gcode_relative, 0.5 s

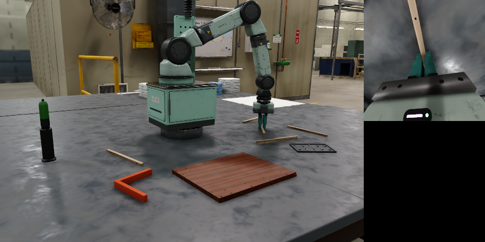R 119 390 13, 0 0 -100, 62 78 0, 9. Camera 1164 -663 371, -85 48 -22, 50 87 0

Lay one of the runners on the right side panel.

G91 G1 X26.5 Y-26.3 Z44.1 A0.0 B0.0 C2.9 S0.3
